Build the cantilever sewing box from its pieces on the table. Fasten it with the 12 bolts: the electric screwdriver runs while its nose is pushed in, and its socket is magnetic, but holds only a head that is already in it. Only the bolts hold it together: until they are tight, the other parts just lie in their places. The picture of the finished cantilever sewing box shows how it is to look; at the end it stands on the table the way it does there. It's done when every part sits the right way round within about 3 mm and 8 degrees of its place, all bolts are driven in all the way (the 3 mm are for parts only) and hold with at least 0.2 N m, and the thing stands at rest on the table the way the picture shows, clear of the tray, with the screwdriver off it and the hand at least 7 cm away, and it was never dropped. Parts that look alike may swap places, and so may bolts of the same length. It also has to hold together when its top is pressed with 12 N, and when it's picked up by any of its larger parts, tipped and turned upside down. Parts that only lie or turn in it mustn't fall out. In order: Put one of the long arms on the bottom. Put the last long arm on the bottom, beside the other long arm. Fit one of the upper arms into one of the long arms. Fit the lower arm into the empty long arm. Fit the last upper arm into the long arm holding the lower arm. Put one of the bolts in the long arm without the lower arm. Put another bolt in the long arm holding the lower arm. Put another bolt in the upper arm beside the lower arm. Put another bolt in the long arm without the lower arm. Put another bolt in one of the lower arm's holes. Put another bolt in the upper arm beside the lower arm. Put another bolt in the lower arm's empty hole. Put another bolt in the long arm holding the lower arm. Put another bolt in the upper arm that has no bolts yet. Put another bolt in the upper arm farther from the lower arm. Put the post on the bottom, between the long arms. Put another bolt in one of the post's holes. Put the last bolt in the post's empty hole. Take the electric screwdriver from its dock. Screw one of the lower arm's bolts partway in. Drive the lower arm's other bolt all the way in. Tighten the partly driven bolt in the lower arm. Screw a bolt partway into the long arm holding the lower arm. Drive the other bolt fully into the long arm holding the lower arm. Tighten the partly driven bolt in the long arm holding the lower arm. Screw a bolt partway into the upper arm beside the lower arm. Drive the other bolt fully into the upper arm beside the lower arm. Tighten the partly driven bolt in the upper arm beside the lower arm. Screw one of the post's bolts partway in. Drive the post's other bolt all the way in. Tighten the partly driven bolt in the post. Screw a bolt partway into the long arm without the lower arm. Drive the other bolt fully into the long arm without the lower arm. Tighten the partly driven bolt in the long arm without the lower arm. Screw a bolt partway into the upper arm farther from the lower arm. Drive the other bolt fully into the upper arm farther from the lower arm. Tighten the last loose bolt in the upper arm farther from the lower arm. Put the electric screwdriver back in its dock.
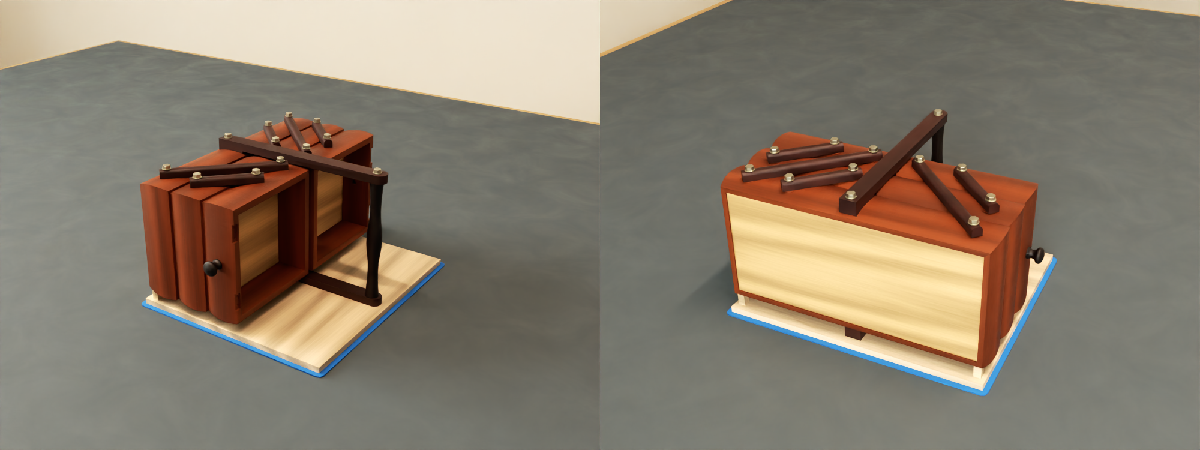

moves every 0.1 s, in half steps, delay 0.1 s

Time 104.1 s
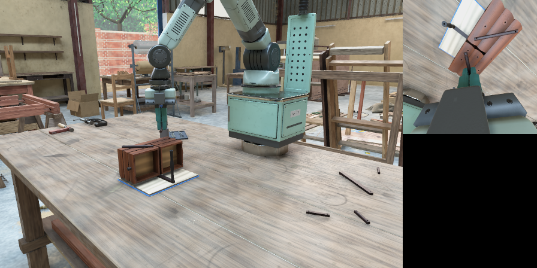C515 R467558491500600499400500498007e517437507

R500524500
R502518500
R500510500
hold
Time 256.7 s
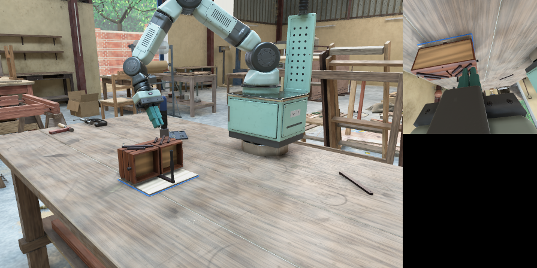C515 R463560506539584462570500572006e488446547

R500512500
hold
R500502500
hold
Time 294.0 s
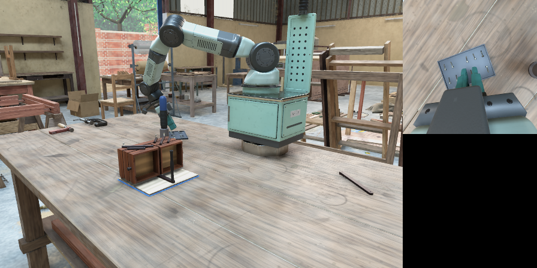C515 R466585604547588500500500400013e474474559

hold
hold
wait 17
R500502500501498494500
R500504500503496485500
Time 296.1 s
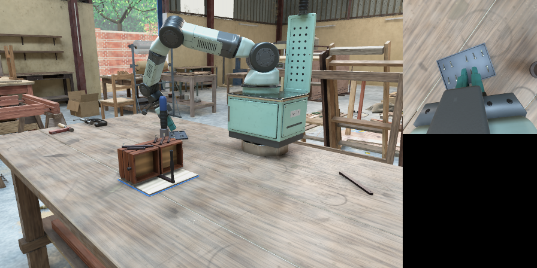C515 R466586604547588500501500400013e474475560

R501506498503494477500
R502506500501492471500
R502506500501490469500
R500506500501490471500
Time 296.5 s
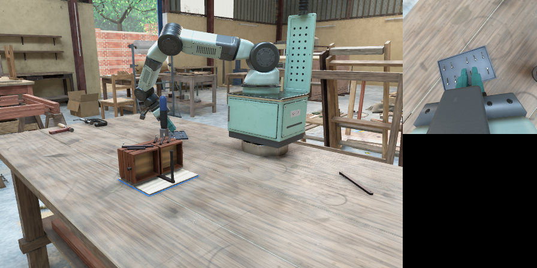C515 R466587604560580503505500400013e471484558

R500508500502492475500
R500510500503494479500
R500512500501496485500
R500516500500496492500
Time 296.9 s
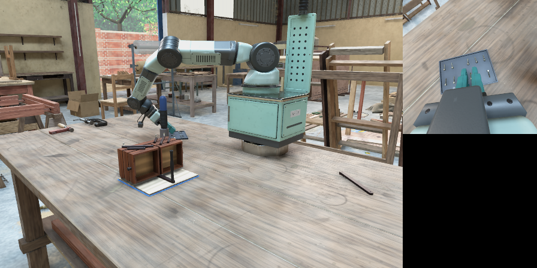C515 R466589604573568508511500401013e470496558

R500514502
R500510500
R500506500
R500506500
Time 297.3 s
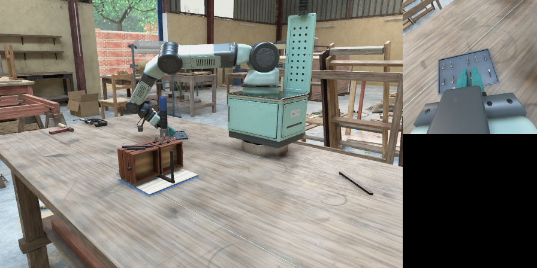C515 R466591604576565510513500401013e470500559

R500504500500500500496
hold
R500502500500500500497
hold
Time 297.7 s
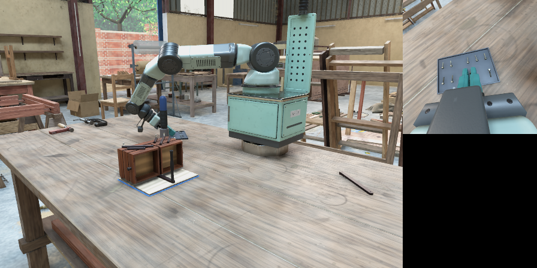C515 R466592604576565510513500401007e470501559

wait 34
R501500498
R501490498
R500476498
R488456495499500502500
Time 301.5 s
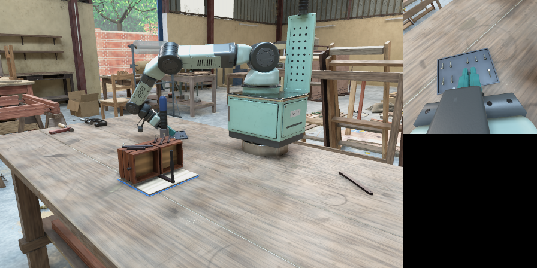C515 R467591604576565510513500401007e470500558

R478440487497498505500
R459434473495494512500e505434486
R441438461490492519500
R435442444489490523500
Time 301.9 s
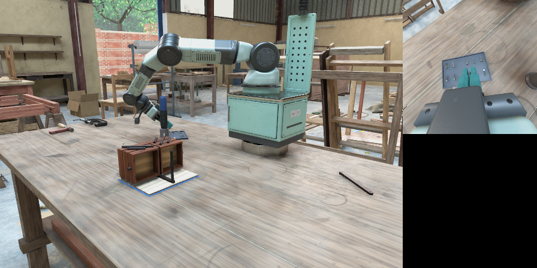C515 R462580601573568509515498401007e470490556

R440448430487490524500
R453456417486490526500
R467466407486490528500
R480472398486488528500
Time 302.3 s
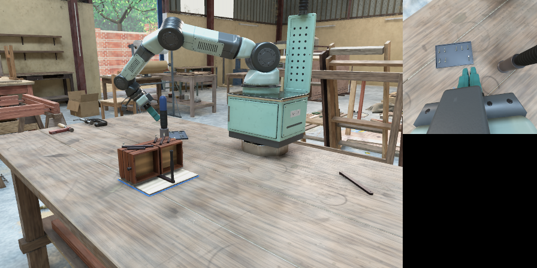C515 R450569587559581507523492403007e474475549

R487476394486488528500
R495478394486488526500
R499480393486488526500
R503480394486488528500
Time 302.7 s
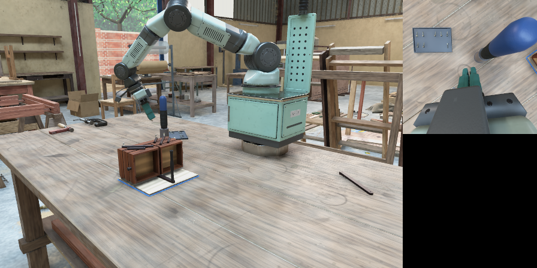C515 R447564565541591503533489406007e482459538

R507480393486490528500
R511482390484490528500
R512486396486488526500
R515486393484486528500
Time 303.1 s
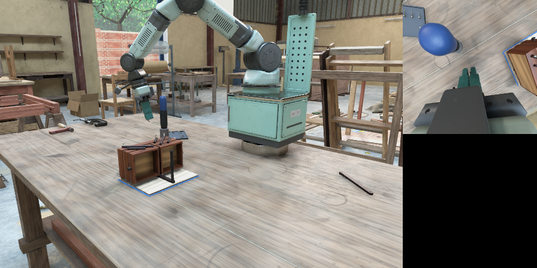C515 R448560543522598496542487410007e492446530

R519486392484488528500
R520484394484488528500
R521484392485488530500e545460499
R523484398485488530500
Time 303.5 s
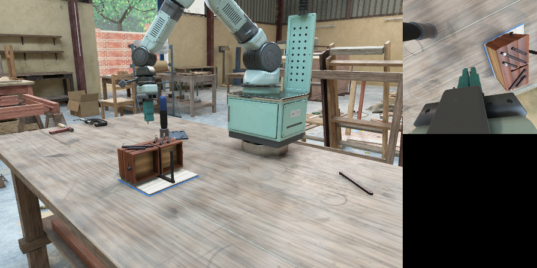C515 R452557520502599487553488416007e503436527

R527486397485488530500
R527488405484488528500
R527490409484488528500
R526492422486488526500
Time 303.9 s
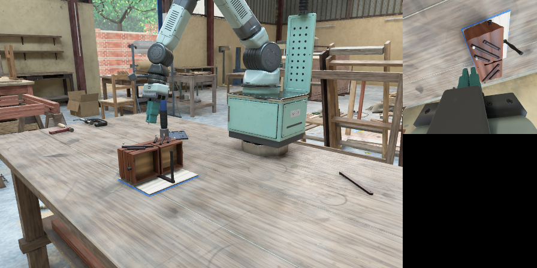C515 R457554499482595476563492423007e510430529

R525494426488490526500
R521498435489490523500e451526559
R519504444488492519500
R513516460491494513500
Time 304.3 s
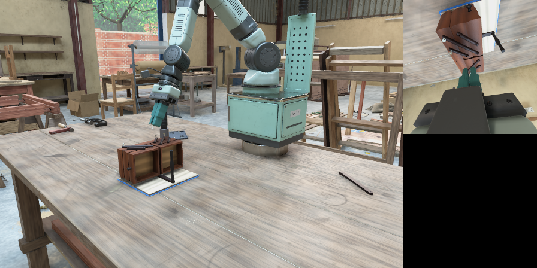C515 R462553484468588466569498428007e503432540

R507530480496496507500
R502532493
R501528498498500500500
R500522500
